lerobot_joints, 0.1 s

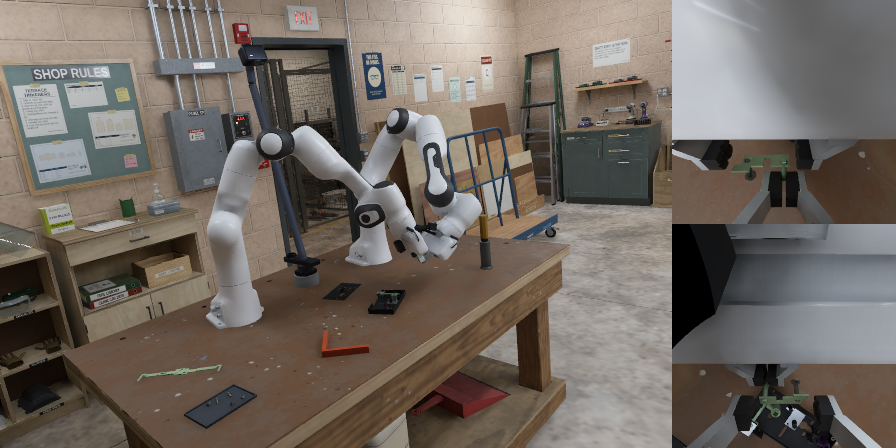R joints 57 25 -9 121 24 17 -33, 495 107 146, 17 29 -94, 87 -50 1, 50. L joints -37 32 50 130 32 52 -134, 494 136 125, -40 -68 -61, -86 50 0, 3. Camera 1510 -1163 643, -73 66 -21, 69 72 -13
{"right_j1.pos": 57.0, "right_j2.pos": 25.0, "right_j3.pos": -8.7, "right_j4.pos": 120.7, "right_j5.pos": 24.4, "right_j6.pos": 16.6, "right_j7.pos": -32.9, "right_grip.pos": 62, "left_j1.pos": -36.7, "left_j2.pos": 32.2, "left_j3.pos": 50.0, "left_j4.pos": 129.8, "left_j5.pos": 32.5, "left_j6.pos": 51.6, "left_j7.pos": -133.6, "left_grip.pos": 3}

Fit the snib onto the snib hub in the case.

{"right_j1.pos": 56.8, "right_j2.pos": 25.4, "right_j3.pos": -8.5, "right_j4.pos": 120.5, "right_j5.pos": 24.6, "right_j6.pos": 16.3, "right_j7.pos": -33.0, "right_grip.pos": 62, "left_j1.pos": -36.7, "left_j2.pos": 32.2, "left_j3.pos": 50.0, "left_j4.pos": 129.8, "left_j5.pos": 32.5, "left_j6.pos": 51.6, "left_j7.pos": -133.6, "left_grip.pos": 5}
